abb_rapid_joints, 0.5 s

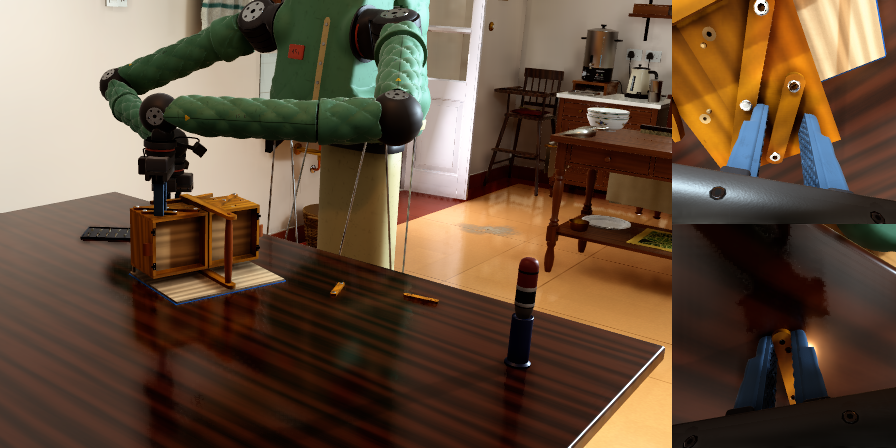R joints 40 61 -80 132 -130 81 -147, 451 -240 12, 0 1 -100, -63 77 0, 14. L joints 71 36 -80 94 74 -89 7, 818 131 169, 1 0 -100, 76 65 0, 27. Torso joints 753. Camera 1955 1449 631, -78 -57 -27, -60 80 5
T_ROB_R: MoveAbsJ [40.4,61.0,-79.6,132.3,-130.4,81.1,-147.1], vmax, fine, tool0;
T_ROB_R: g_MoveTo 13.7;
T_ROB_L: MoveAbsJ [70.7,36.2,-79.9,94.4,74.0,-88.9,7.2], vmax, fine, tool0;
T_ROB_L: g_MoveTo 26.9;
Set_torso [753.0];

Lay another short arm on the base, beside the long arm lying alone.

T_ROB_R: MoveAbsJ [42.7,62.0,-76.6,134.7,-125.0,81.2,-146.1], vmax, fine, tool0;
T_ROB_R: g_MoveTo 0.1;
T_ROB_L: MoveAbsJ [70.5,37.7,-76.3,98.1,77.5,-88.8,11.7], vmax, fine, tool0;
T_ROB_L: g_MoveTo 20.2;
